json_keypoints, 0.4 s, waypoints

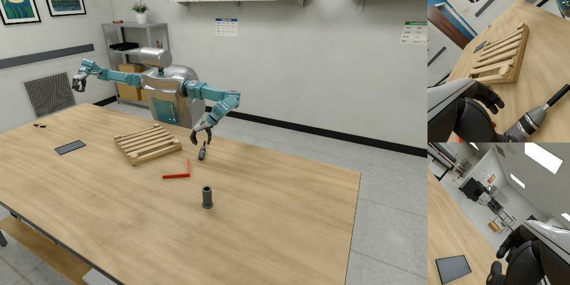R 572 -320 263, 40 14 -90, 85 31 43, 1, tips 18 35 106, 19 58 107, 6 44 74. L 482 511 89, 0 1 -100, -41 91 1, 50, tips 15 -14 124, 24 -79 125, 6 -79 125. Base. Camera 1487 1179 761, -75 -45 -49, -50 87 -2
{"right": {"points": [524.0, -336.9, 371.4, 563.6, -322.9, 258.6, 581.1, -316.5, 267.4], "thumb": [17.7, 35.4, 106.1], "index": [18.6, 58.4, 107.5], "middle": [6.4, 43.6, 74.1]}, "left": {"points": [482.3, 509.7, 209.2, 467.7, 542.5, 89.4, 496.3, 478.6, 89.0], "thumb": [15.1, -14.2, 124.2], "index": [24.0, -79.1, 125.1], "middle": [6.4, -79.3, 125.1]}, "base": [0.0, 0.0, 0.000]}

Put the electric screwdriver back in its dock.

{"right": {"points": [524.7, -337.5, 371.1, 564.0, -323.3, 258.2, 581.7, -317.0, 267.0], "index": [18.6, 58.4, 107.4], "middle": [6.4, 44.0, 74.3]}, "left": {"points": [480.9, 506.8, 202.9, 466.4, 539.7, 83.2, 495.0, 475.7, 82.7], "thumb": [15.6, -14.2, 124.8], "index": [23.7, -79.0, 125.5], "middle": [6.5, -79.3, 125.2]}, "base": [0.2, 0.0, 0.000]}
